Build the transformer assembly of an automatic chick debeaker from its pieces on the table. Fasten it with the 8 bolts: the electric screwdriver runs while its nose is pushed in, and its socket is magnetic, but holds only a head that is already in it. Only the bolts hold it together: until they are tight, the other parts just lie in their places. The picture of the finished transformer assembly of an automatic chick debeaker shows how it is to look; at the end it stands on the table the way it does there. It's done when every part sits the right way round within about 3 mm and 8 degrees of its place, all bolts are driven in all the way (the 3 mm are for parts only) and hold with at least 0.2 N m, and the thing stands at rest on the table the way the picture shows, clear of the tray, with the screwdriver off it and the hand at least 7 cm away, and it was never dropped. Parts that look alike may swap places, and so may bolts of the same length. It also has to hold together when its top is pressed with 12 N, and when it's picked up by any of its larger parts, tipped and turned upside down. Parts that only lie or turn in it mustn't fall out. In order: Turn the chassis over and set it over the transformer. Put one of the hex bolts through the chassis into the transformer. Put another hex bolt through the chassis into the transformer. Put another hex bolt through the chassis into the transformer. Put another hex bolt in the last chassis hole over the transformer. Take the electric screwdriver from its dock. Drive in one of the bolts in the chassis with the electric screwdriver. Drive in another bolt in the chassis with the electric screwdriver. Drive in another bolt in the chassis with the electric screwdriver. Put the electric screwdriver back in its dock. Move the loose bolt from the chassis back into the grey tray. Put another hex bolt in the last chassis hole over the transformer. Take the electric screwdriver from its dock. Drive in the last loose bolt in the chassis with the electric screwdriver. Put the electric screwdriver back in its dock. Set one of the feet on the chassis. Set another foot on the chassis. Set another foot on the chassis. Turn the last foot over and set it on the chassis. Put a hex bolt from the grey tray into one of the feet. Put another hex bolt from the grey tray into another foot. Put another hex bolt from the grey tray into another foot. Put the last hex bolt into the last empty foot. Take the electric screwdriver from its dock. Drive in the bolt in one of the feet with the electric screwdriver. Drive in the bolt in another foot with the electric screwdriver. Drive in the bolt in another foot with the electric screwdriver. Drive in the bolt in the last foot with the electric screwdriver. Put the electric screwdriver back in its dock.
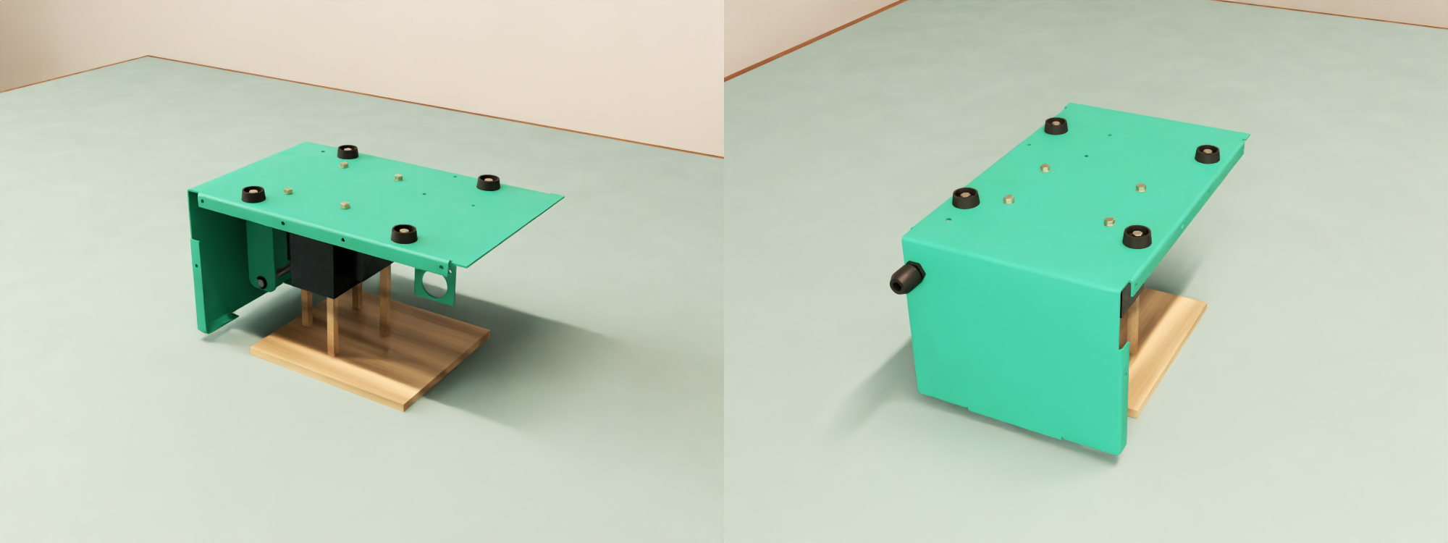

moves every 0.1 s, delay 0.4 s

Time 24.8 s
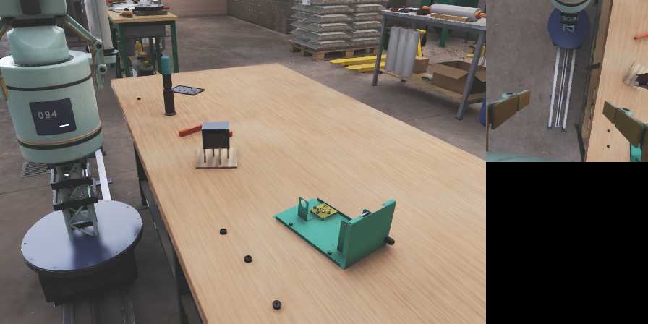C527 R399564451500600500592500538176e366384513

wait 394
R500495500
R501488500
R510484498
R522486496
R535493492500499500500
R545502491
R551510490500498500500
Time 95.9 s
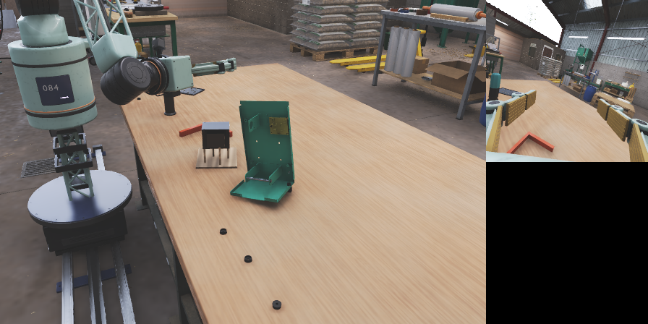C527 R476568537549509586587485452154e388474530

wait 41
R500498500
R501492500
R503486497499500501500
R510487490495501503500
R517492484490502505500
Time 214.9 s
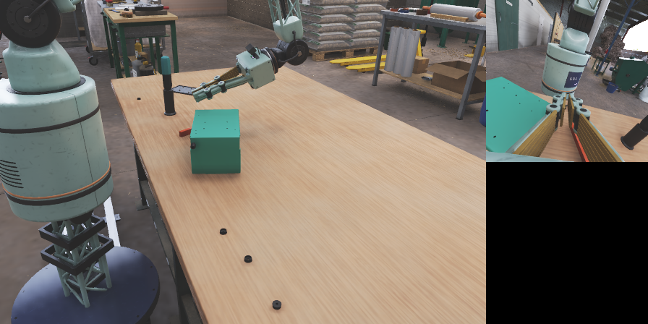C527 R467593546410534474467485593006e502453557

R507495470496517509500
R507495469496517509500
R507496469497516510500
R508497468498516510500
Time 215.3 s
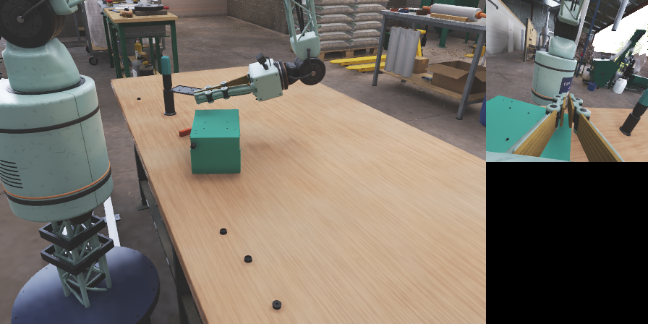C527 R471591532402521499497490599006e514462527

R508498465498517509500
R509501460499518508500
R509505459500516507500
R508512465500512505500
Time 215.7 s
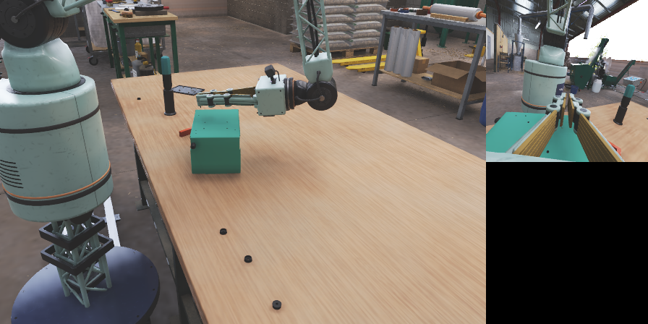C527 R474589520402510519519495598006e518467508

R506515475500507503500
R503517488
R501514497500500501500
R499508501
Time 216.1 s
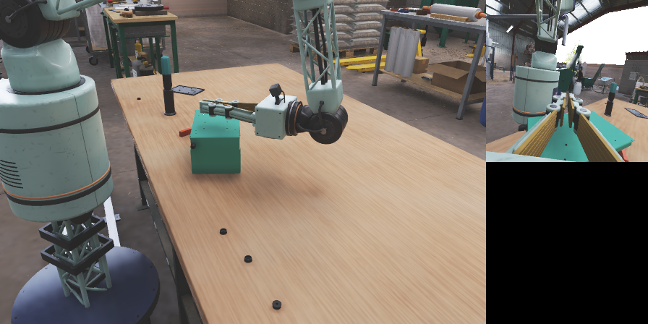C527 R478591503410500544544500590006e519478473

hold
hold
hold
hold
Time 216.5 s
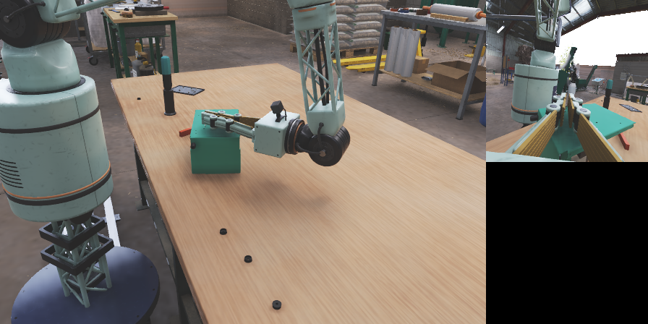C527 R479596499412498547547500588006e519484468

hold
hold
hold
hold
hold
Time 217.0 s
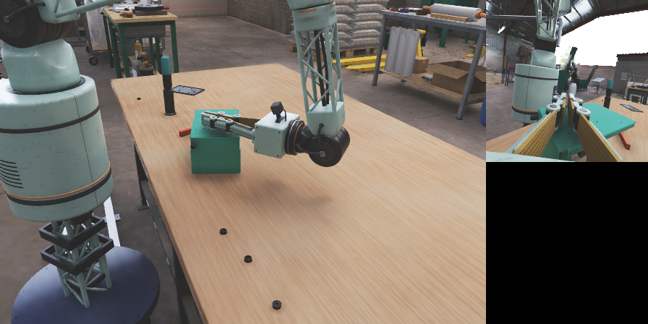C527 R479596499411499546546500589006e520484468

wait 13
R498501501
R497502502
R497502502500500501500
R499502501
hold
hold
hold
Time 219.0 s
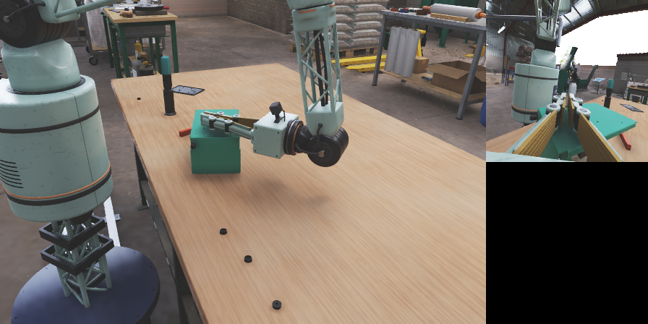C527 R478597500411499546546500589006e520485469

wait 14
R500501500499499501500
hold
R500501500
hold
hold
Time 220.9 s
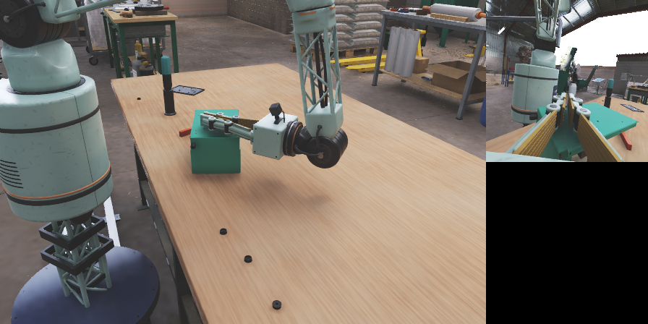C527 R478597500411498546546501589006e520486469

hold
hold
hold
hold
hold
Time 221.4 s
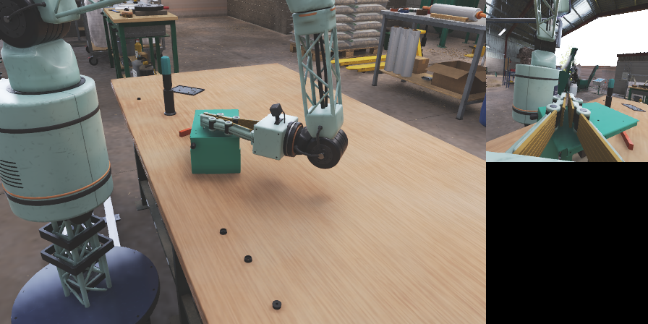C527 R478598500411498546546502589006e520486469

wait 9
R500501500
R500502500
R500503500
R500503500
R500503500
hold
R500501500
R500501500
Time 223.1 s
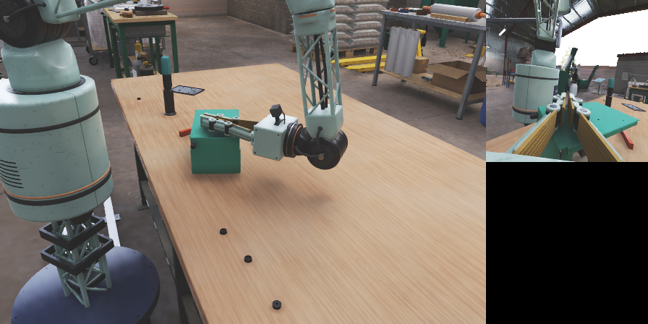C527 R478598500411498546546502589006e521487469

R500502500
hold
hold
R500500500
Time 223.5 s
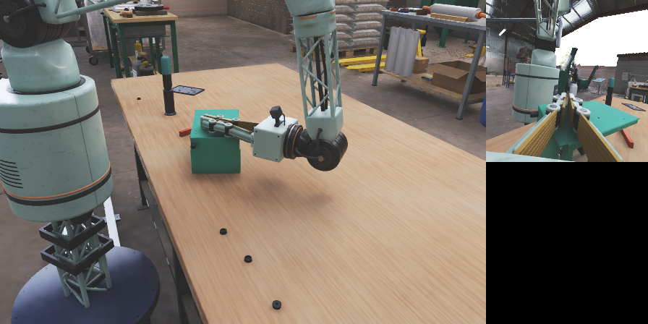C527 R478599500411498546546502589006e521488469

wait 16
R500500500500500500503
hold
hold
hold
hold
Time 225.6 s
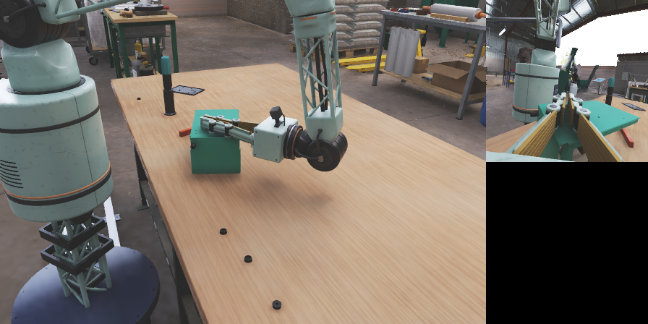C527 R478599500411498546546502589006e521488469

hold
R500500500500500500504
hold
hold
hold
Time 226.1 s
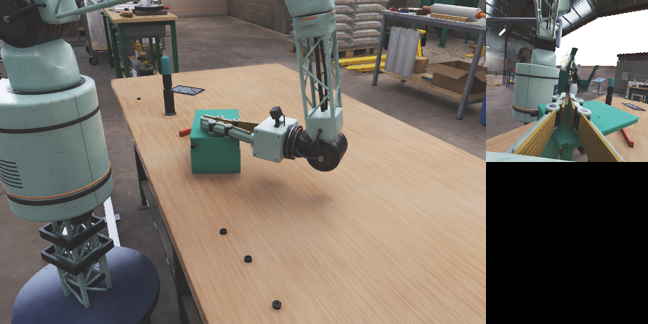C527 R478599500411498546546502589008e521488469

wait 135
R500494500
R500487502
R500482510
R501481521500498499500
R501485535499496497500
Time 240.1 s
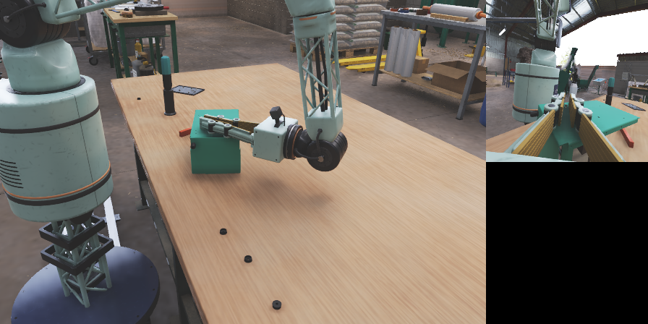C527 R478599500411498546546502589012e521488469

R502491546498493495500
R502497552497491493500
R501501554496488491500
R501504554497487490500
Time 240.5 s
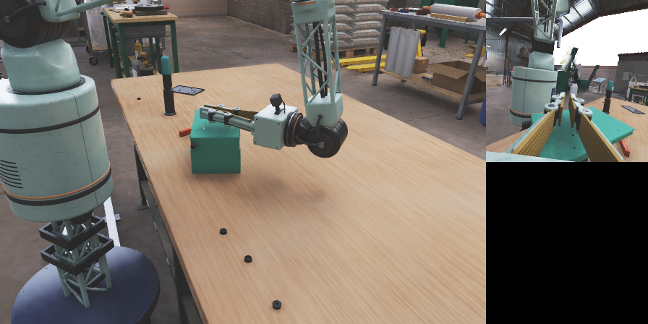C527 R478592506410499544544502590012e520481473

R502506555497487489504
R502506553498487488500
R501506553498487487500
R501507553499487487497
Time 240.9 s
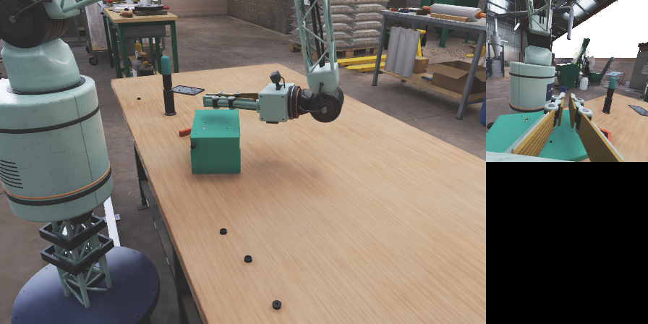C527 R478592530404512527527502596012e519470507

R500507553500487487500
R499507553501487487500
R497507554501487487500
R495507553502487487500
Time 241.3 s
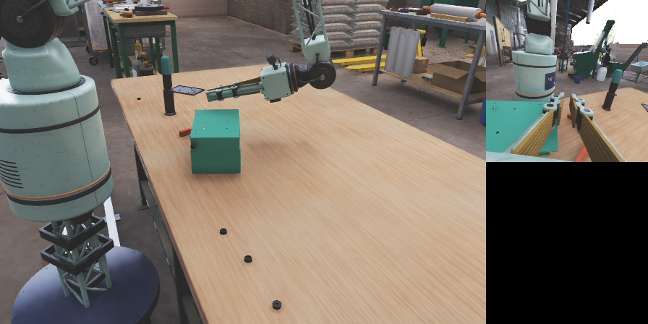C527 R479594552404529506507501600016e512462537

R494507553502487487500
R492507552503487487500
R490507553504487487500
R487507552505487488505
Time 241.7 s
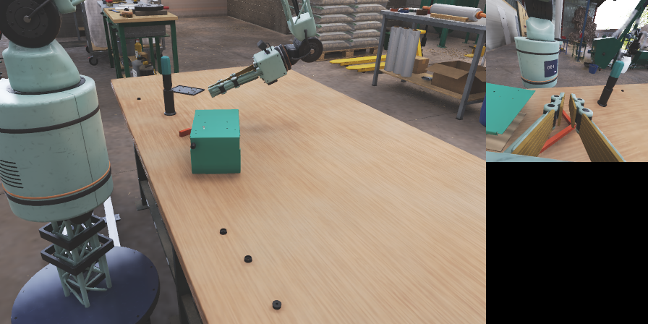C527 R478597572410543489488501599013e504457557

R486506551505487488503
R484507550506487488500
R483507550507487488500
R481507550508487489500
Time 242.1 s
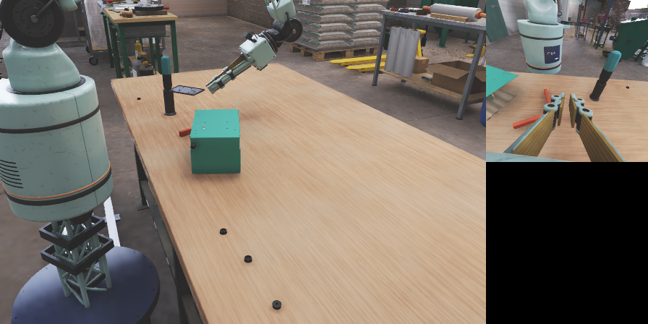C527 R473600596425559472466501594013e485449585

R479507549508487489500
R477507548508487490500
R476506548509486490500
R474506547510486490500
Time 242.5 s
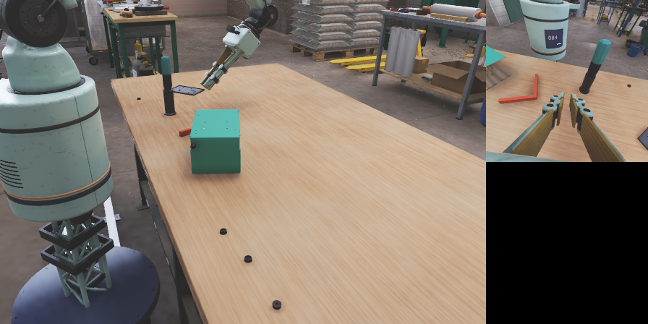C527 R466603617441572463448501585016e467444602

R472506546510486491500
R472507545511487492500
R472507545511487492500
R471506544512486493500
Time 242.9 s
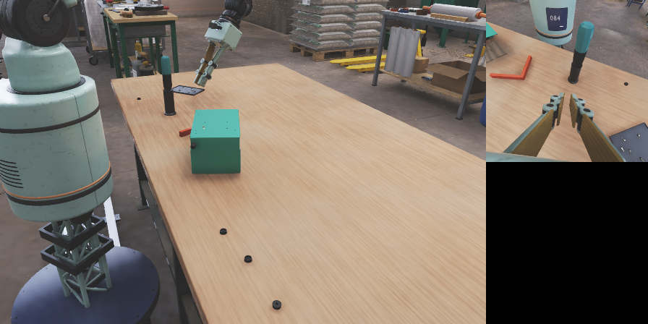C527 R456606637460583461431501572016e448440615

R471507545512486493500
R472509545512487494500
R471510545512488495500
R473514542510490496500
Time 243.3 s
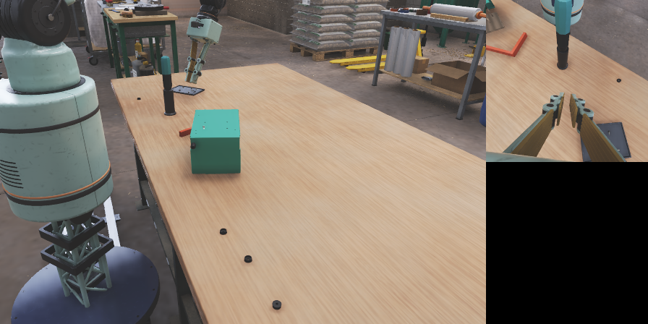C527 R443609656477591467418500557016e430436623

R475517539508492497500
R481520531506495499500
R487522522504498500500
R494520511
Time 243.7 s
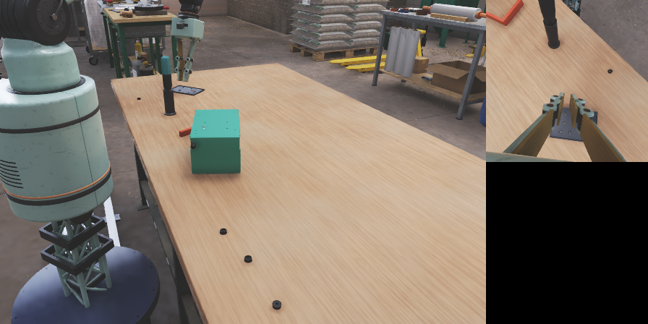C527 R432613674489597476409500541016e416436630

R498517504
R500510500
hold
R500501499
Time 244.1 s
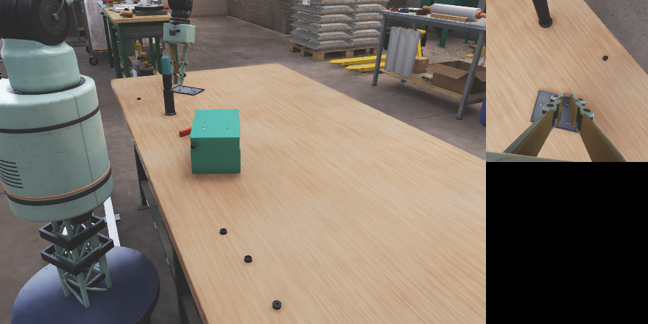C527 R426620684492598480407500536016e411441635

hold
hold
hold
hold
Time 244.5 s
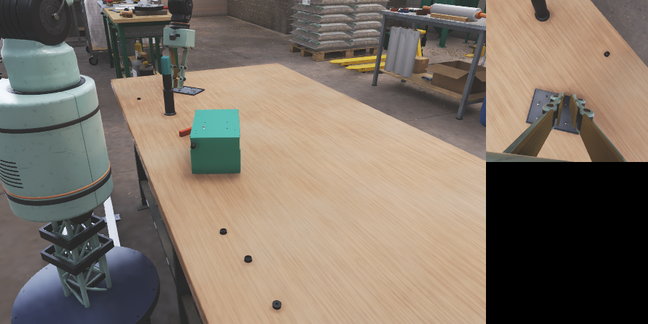C527 R425624685492598481407499537016e411444637

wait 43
R500500500500500500497
R500501500500501500500
R500503500499502499494
R500504500
R500504500499502500500
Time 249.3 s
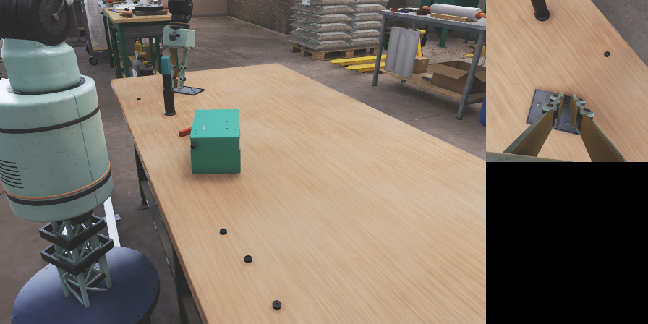C527 R425624684491598481407499537016e411444637

R500504500500501500500
R500505500
R500504500
R501503500
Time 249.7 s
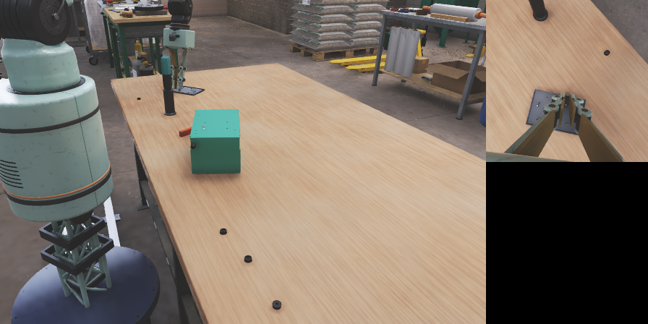C527 R425625684492598480408500539010e411445638

R500503500
R500503500
R500502500
R500500500
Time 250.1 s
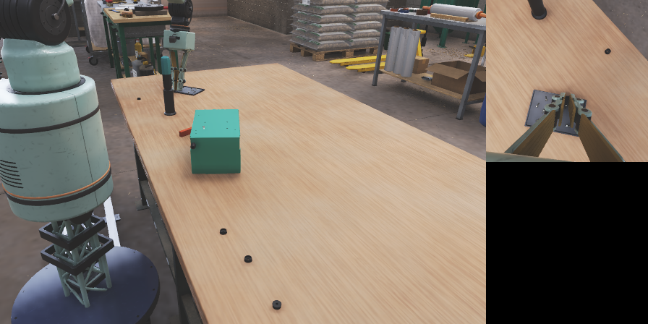C527 R425627684492598480408500539010e411446639

hold
hold
hold
hold
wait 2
